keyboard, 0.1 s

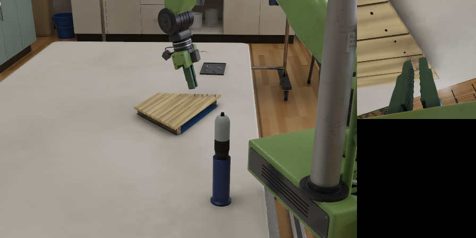R 42 568 1579, 23 97 -10, 38 1 93, 11. Base. Camera 1381, -1 39 92, 100 2 0

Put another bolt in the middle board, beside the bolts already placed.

> d4 r4 w15 i1 j3
